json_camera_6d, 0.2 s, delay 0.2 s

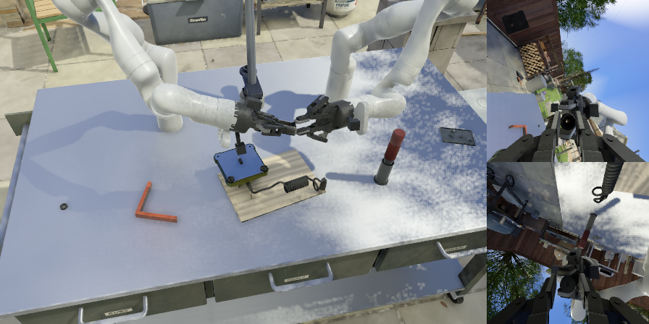R 107 -90 1055, 95 17 27, -18 -42 89, 34. L 156 -96 1063, -86 27 -43, -7 -90 -43, 22. Camera 1064, 0 -67 -74
{"right": {"position": [0.107, -0.090, 1.055], "rotation": [-0.270, 0.891, 0.365, -0.179, -0.419, 0.890], "gripper": 0.034}, "left": {"position": [0.156, -0.096, 1.063], "rotation": [0.505, 0.342, -0.793, -0.066, -0.900, -0.430], "gripper": 0.022}}

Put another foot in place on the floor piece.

{"right": {"position": [0.090, -0.087, 1.053], "rotation": [-0.269, 0.891, 0.365, -0.179, -0.419, 0.890], "gripper": 0.036}, "left": {"position": [0.163, -0.100, 1.067], "rotation": [0.487, 0.342, -0.804, -0.090, -0.896, -0.436], "gripper": 0.016}}
